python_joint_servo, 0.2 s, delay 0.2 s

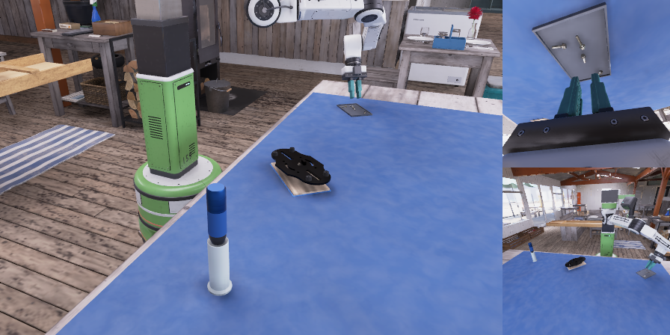R joints -30 94 -124 78 -87 87 -16, 605 383 66, 27 -43 -86, 85 53 -1, 19. Torso joints 391. Base. Camera 891 -1287 557, -37 81 -46, 91 42 0
arm.servo_j([-0.528, 1.640, -2.165, 1.355, -1.512, 1.513, -0.284])
arm.gripper.move(0.019)
torso.move(0.391)
base.move(0.000, 0.000, 0.000)

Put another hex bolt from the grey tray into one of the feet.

arm.servo_j([-0.541, 1.602, -2.181, 1.319, -1.531, 1.492, -0.290])
arm.gripper.move(0.016)
